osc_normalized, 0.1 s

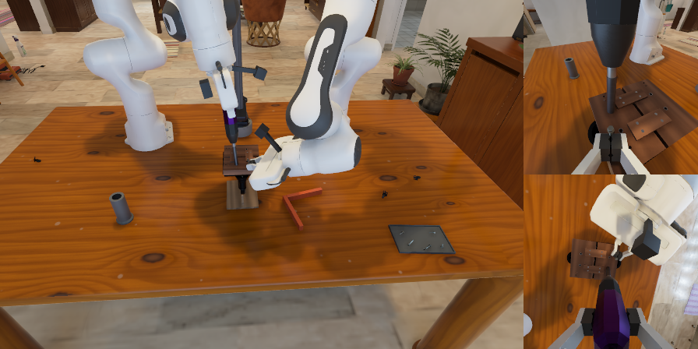R 418 -23 315, 9 20 -98, 98 14 12, 33. L 449 32 163, -38 -84 -38, -91 41 -1, 2. Camera 1118 3 669, -78 6 -63, 7 100 1

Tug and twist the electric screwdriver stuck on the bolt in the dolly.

[0.000, 0.000, 0.000, 0.000, 0.000, 0.000, 0.41, 0.000, 0.000, 0.000, 0.000, 0.000, 0.000, 1.00]
